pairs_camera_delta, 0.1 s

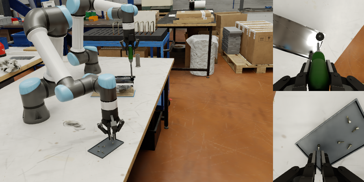R -116 210 1235, 4 92 38, -96 14 -24, 8. L -41 -258 1717, 6 93 37, 96 -16 23, 30. Camera 703, -4 -92 -38

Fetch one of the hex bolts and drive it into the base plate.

R: position x=+0 y=+0 z=+0 grip=+1 | L: position x=+0 y=+5 z=+3 grip=-30
